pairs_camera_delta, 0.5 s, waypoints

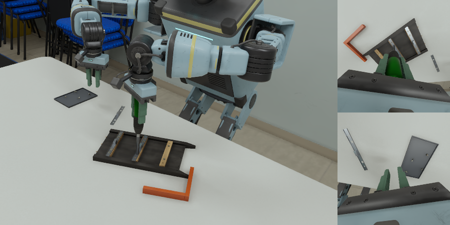R -295 -115 1379, -8 86 50, -98 -16 12, 22. L -90 11 1046, -8 86 50, -53 -47 71, 31. Base. Camera 1461, 8 -86 -50

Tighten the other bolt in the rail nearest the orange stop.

R: position x=+0 y=+0 z=+0 | L: position x=+0 y=+1 z=+0 rotation rx=-0.2 ry=+0.1 rz=-0.1 grip=-31
